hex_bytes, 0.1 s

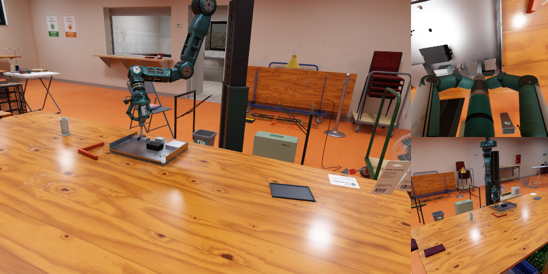R -307 376 1244, 1 100 1, -47 -1 88, 24, tips 0 -20 134, 18 10 134, -18 10 134. Base. Camera 494, 2 34 94, 100 -5 0

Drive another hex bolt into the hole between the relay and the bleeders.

800800800800800800EF6800800800800800800800800800800800800
